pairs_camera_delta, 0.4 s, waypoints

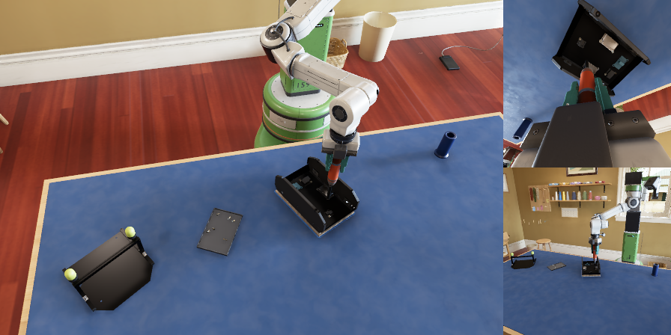R 243 -5 1179, 1 65 76, -99 -11 11, 30. Base. Camera 1819, 0 -66 -75

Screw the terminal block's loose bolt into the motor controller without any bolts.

position x=+0 y=+2 z=+3 rotation rx=-0.1 ry=+0.0 rz=+0.1 grip=-30
